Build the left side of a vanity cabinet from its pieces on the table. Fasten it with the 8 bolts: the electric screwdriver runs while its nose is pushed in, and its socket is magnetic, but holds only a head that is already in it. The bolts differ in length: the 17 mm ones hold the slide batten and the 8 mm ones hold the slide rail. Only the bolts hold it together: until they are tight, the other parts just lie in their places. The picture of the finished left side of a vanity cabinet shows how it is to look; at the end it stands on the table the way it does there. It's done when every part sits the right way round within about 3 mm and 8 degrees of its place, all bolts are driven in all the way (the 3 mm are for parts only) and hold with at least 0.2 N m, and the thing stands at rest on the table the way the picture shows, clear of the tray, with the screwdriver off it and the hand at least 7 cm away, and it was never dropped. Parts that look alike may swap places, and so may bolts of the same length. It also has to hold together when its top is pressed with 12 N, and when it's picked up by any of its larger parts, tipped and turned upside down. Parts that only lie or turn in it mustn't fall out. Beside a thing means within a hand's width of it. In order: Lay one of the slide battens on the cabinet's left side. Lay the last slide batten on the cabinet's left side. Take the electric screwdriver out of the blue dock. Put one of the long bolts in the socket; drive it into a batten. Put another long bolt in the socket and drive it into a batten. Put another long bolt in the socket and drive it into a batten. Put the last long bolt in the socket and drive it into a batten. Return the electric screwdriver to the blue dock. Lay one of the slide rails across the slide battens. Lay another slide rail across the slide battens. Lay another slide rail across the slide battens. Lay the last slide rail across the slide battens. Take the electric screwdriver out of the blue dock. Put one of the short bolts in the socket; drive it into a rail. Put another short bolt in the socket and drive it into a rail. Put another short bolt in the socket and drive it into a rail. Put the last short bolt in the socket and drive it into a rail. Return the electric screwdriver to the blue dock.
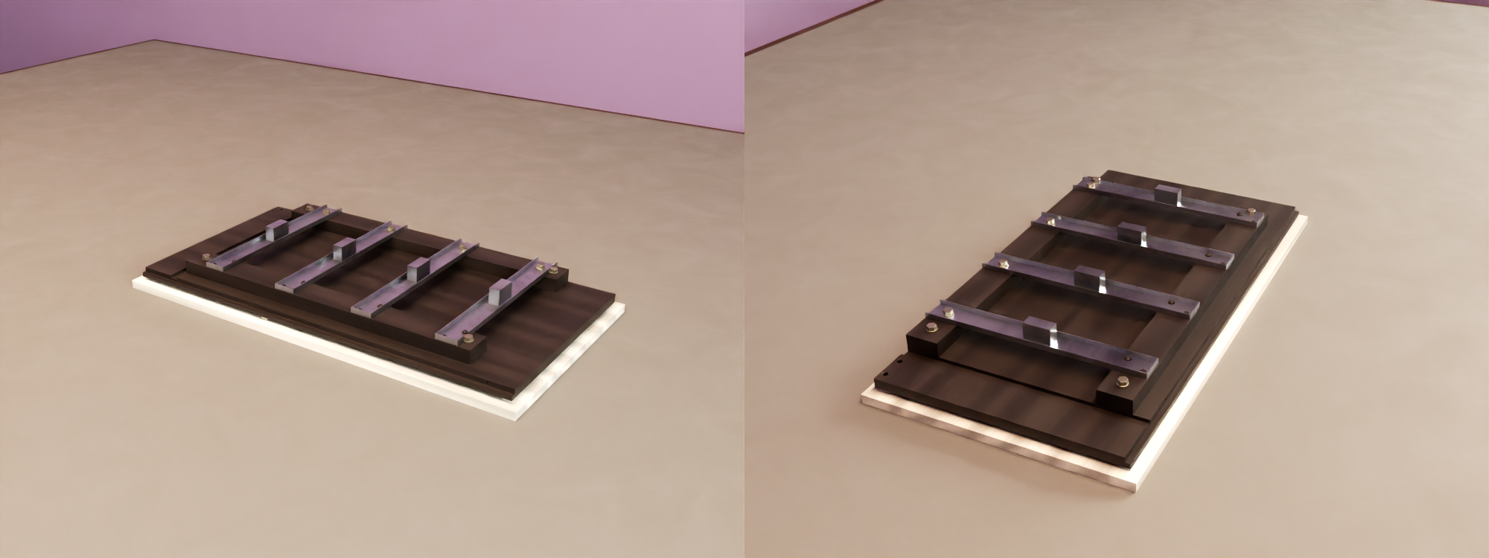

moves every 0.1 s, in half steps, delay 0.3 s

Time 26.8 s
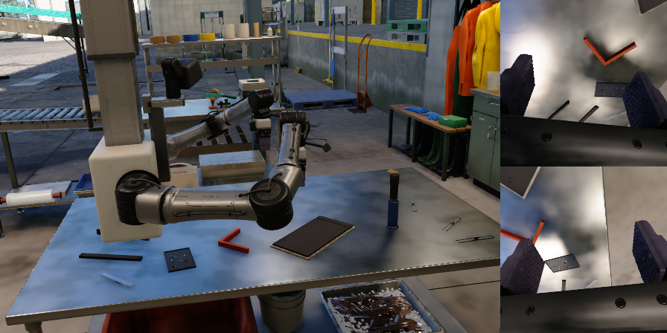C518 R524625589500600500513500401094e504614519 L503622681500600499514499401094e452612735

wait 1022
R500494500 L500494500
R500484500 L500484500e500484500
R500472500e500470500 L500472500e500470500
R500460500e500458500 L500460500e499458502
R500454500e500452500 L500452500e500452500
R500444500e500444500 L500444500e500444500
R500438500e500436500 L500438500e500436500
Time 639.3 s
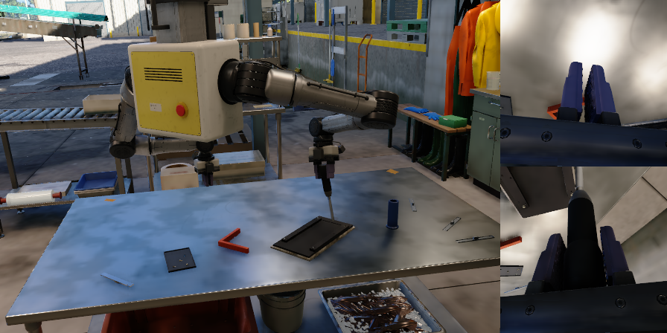C518 R559643642499595468580481442035e588572587 L444670713500600500592500540008e364616699

R591470487508502507500e504470463
R589470487507502509500
R587472488506500508500
R573476492506500506500
R551482494505502504500
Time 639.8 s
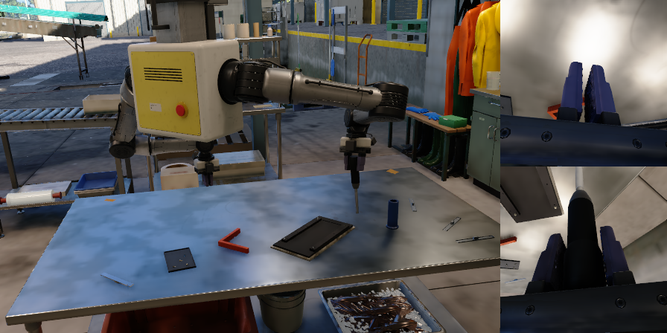C518 R584635638490596475580493440035e590564573 L444670713500600500592500540008e364616699

R529490495
R511496498500500500500
hold
hold
hold
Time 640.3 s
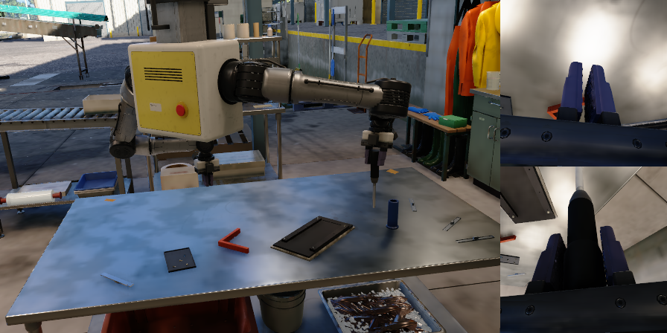C518 R598631636486597479580499440035e590561569 L444670713500600500592500540008e364616699

R500498500501500503500
hold
R502498501500500500500
B506495506
B515485516
B525473526
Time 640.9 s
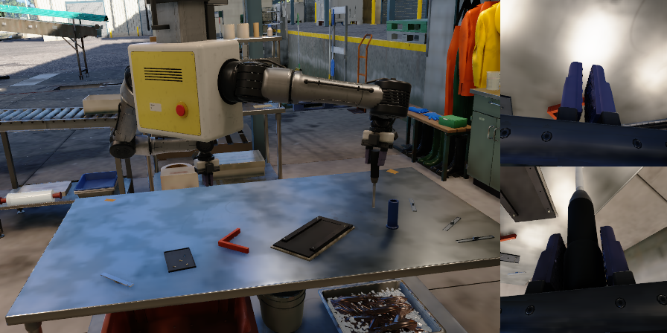C518 R598630636485597480580500440035e590561569 L444670713500600500592500540008e364616699

B533465533
B536460538
B534460537
B528465532
B520474524
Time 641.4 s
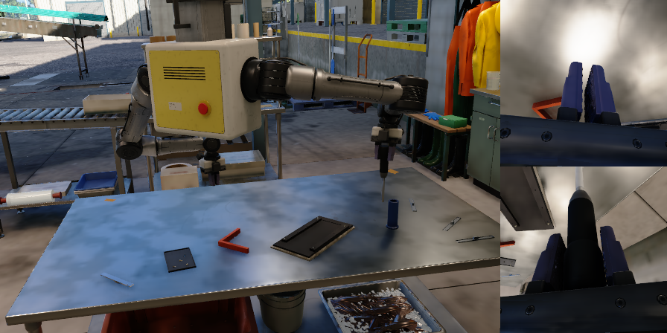C518 R612630651487597478585500447035e606561581 L452670715500600500588500547008e371616695

B510487513
hold
hold
hold
hold
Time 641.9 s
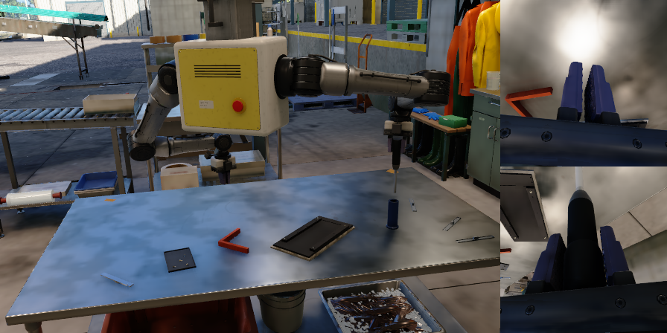C518 R627630668489597477589500455035e629562600 L461670717501600500583500555008e384616688

hold
hold
hold
hold
hold
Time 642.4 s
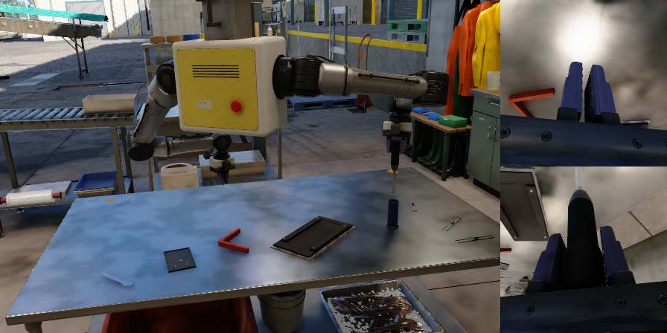C518 R625630667489597477589500455035e629561599 L460670716500600500584500555008e383616688

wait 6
R502500501
hold
hold
hold
hold
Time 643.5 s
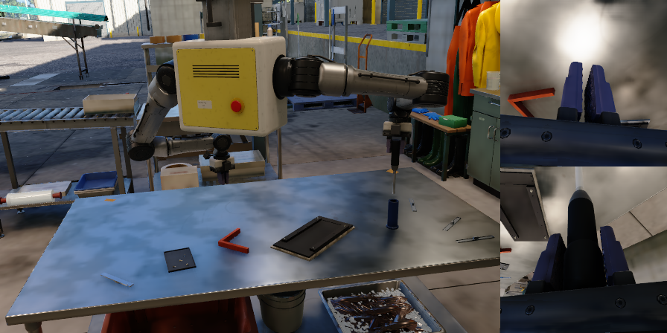C518 R626631667489597477589500455035e629562600 L460670716500600500584500555008e383616688

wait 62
R502500501
R502506501
R500514500
R500522500
R501532498
R503538499
R502542501
R499546502
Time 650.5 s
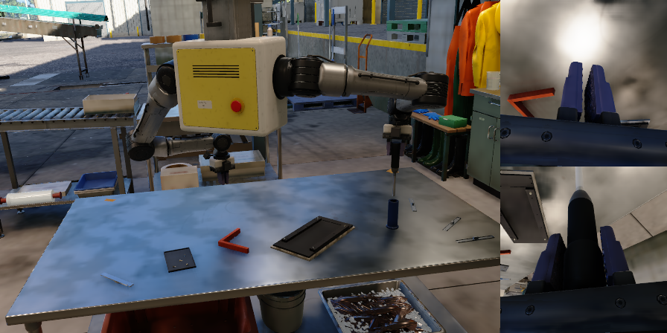C518 R626634667489597477589500455035e628563600 L460670716500600500584500555008e383616688

R500550500
R500552500
R500550500
R500548500
R500542500
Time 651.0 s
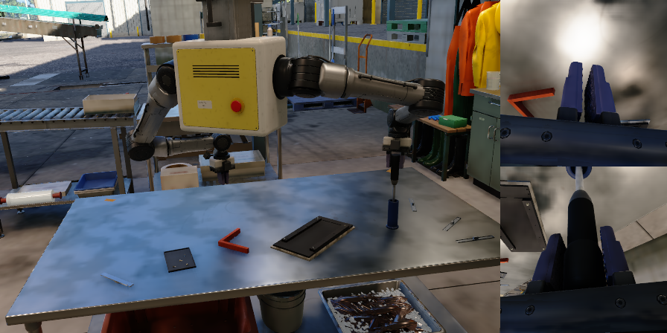C518 R626647667489597477589500455035e627568603 L460670716500600500584500555008e383616688

R500534500e495512513
R502526501
R502518501
R500514500
R499510502
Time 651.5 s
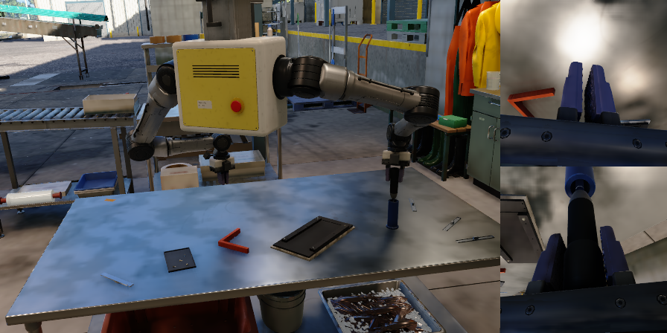C518 R626659667489597477589500455035e625574607 L460670716500600500584500555008e383616688

R502508501
R502506501
R500504500
hold
hold
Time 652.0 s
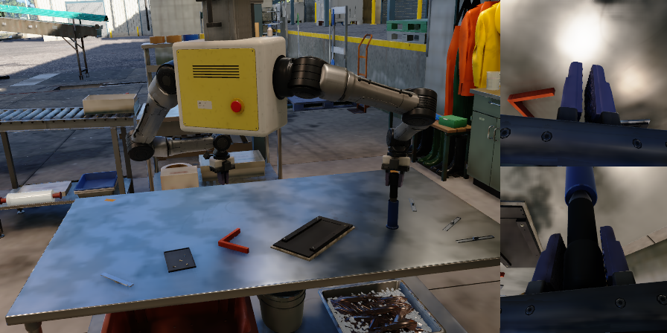C518 R626664667489597477589500455035e624576608 L460670716500600500584500555008e383616688

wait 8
R500500500500500500535
hold
hold
hold
hold
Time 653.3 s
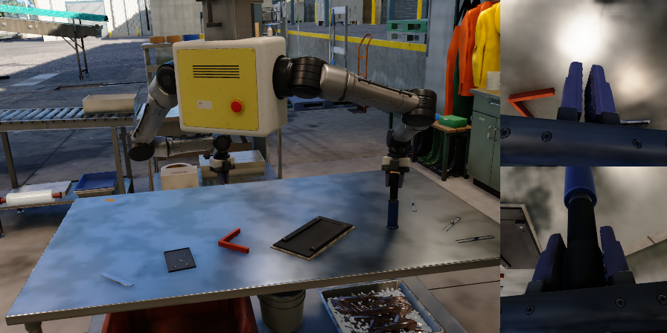C518 R626664667489597477589499455036e624577608 L460670716500600500584500555008e383616688

hold
hold
hold
R500498500
R500490500
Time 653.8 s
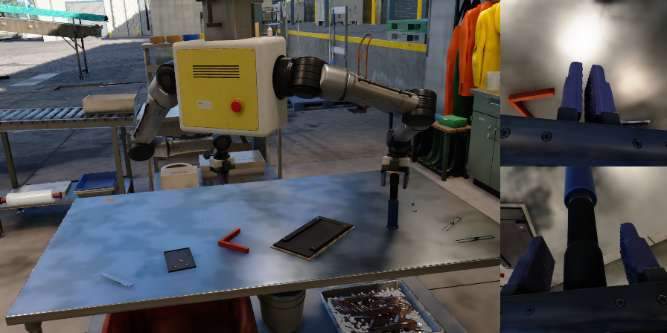C518 R626664667489597477589500455070e624577608 L460670716500600500584500555008e383616688

R500476500
R503458499
R503444499
R500438500
R500444500
R499458502
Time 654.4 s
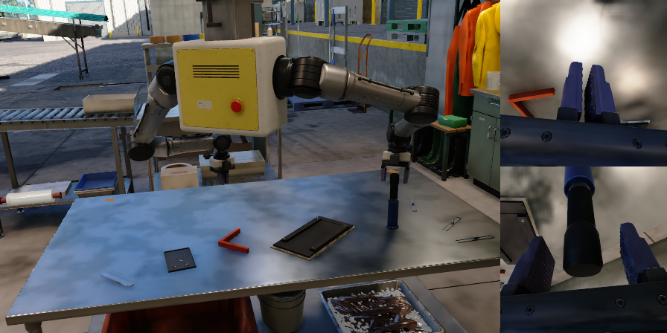C518 R626658667489597478589499455070e625574607 L460670716500600500584500555008e383616688

R500474500
R500488500
R500496500
hold
hold
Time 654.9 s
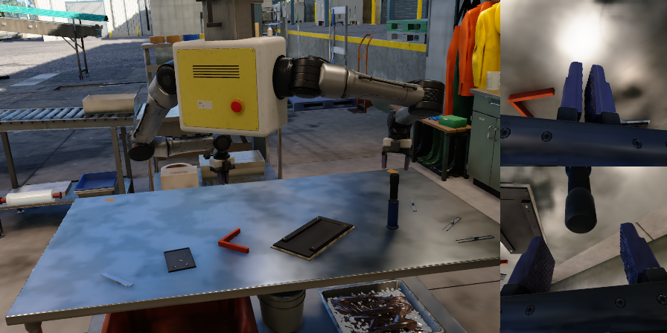C518 R626646667489597478589499455070e627569603 L460670716500600500584500555008e383616688

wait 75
L500498500
Le499508504
R500498500 Le496516505
Le495520507
Le497522508
Le497526509
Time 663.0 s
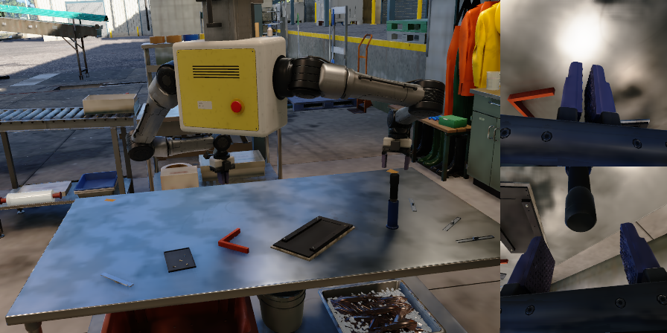C518 R626646667489597477589500455070e627569603 L460670716500600500584500555008e383617688

Le497530509
Le496532511
Le498532512
Le498532512
Le500532511
